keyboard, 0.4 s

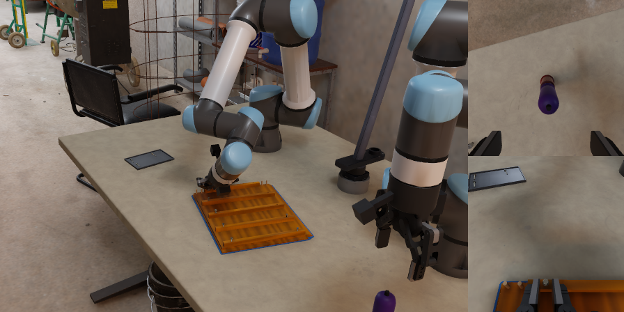R -36 742 1362, -23 68 69, 95 0 32, 13. L 288 491 679, 0 100 0, -32 0 95, 85. Camera 1547, 2 43 90, 100 -4 0

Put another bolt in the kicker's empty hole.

R> a6 r26 w1 k1
